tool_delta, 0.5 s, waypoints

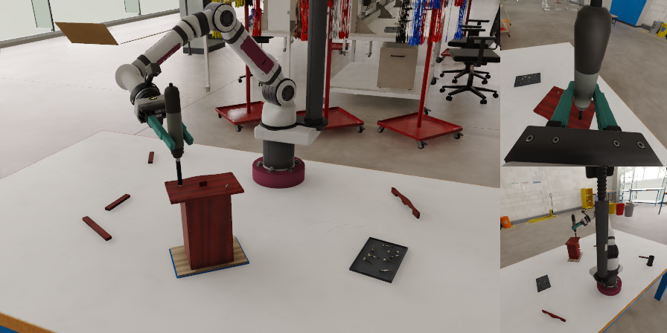R -156 348 909, 55 40 -73, -80 0 -60, 32. Camera 649, -1 41 91, 100 2 0

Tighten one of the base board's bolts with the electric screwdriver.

R495500502500499500490
